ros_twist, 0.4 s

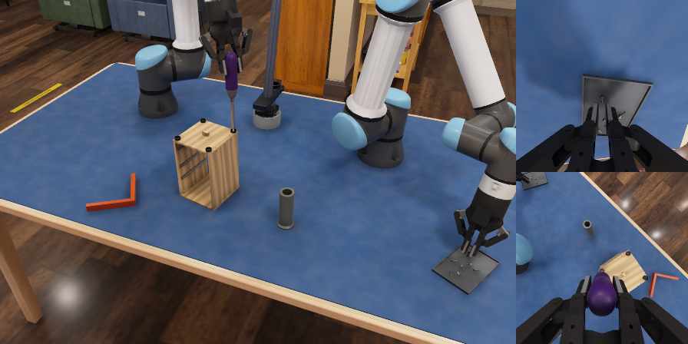R 392 48 389, 24 25 -94, 71 -71 -1, 31. L 433 698 39, 24 -9 -97, 35 94 0, 10. Camera 1363 506 845, -75 -30 -59, -37 93 0

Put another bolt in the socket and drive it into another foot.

right_twist: {linear: {x: 0.001, y: -0.002, z: -0.006}, angular: {x: 0.00, y: 0.00, z: 0.00}}
right_gripper: {position: 0.022}
left_twist: {linear: {x: 0.000, y: 0.000, z: 0.000}, angular: {x: 0.00, y: 0.00, z: 0.00}}
left_gripper: {position: 0.010}
